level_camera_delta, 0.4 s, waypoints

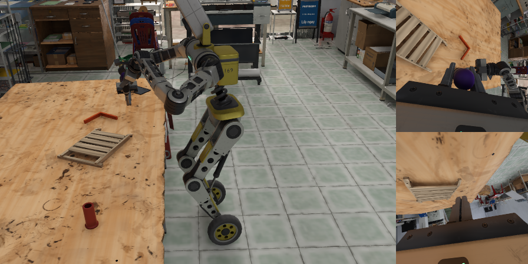R -385 773 1793, 16 62 -76, 98 -3 18, 2. L -373 605 1663, -56 69 45, 8 -49 87, 32. Base. Camera 1664, -1 47 88, 100 2 0

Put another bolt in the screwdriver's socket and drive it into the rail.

R505500474499497503501 L500499500500500500469 B500500500
